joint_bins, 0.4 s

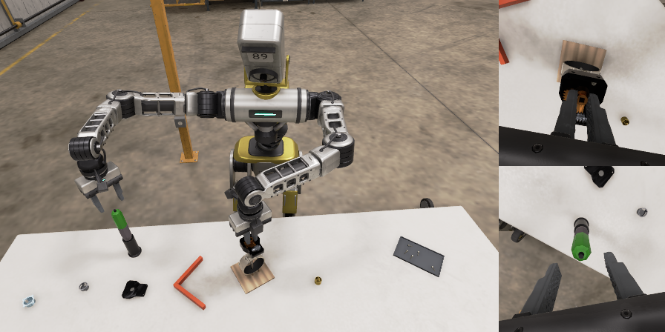R joints 122 70 -117 81 -80 95 -43, 441 -467 273, 1 -1 -100, 79 -61 1, 56. L joints 96 2 -97 63 -80 87 -87, 500 -29 202, -4 -1 -100, -54 84 1, 13. Torso joints 403. Base. Camera 1024 25 944, -75 -7 -65, -7 100 -3

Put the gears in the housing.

128 128 128 128 128 128 128 129 126 128 127 128 127 127 128 0 128 128 128 128
